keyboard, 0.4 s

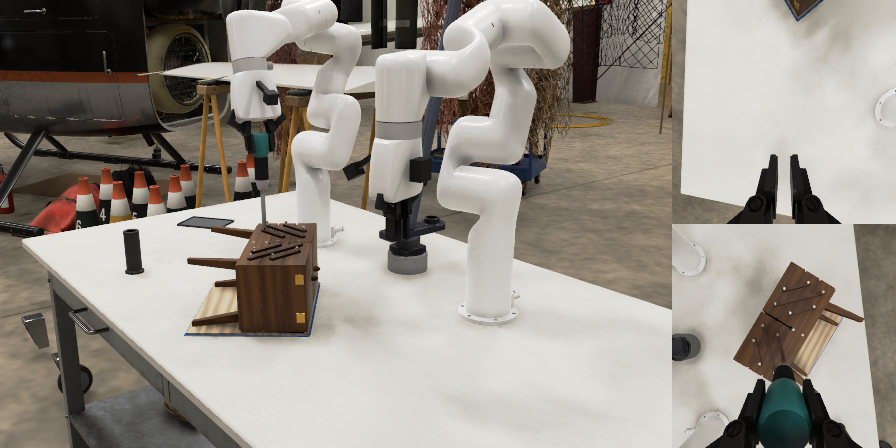R -171 279 1639, 12 97 -23, -88 -1 -47, 37. L 98 354 1229, 0 100 -1, 62 1 78, 12. Camera 635, 0 27 96, 100 2 0

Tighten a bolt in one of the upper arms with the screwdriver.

R> a1 s1 x10
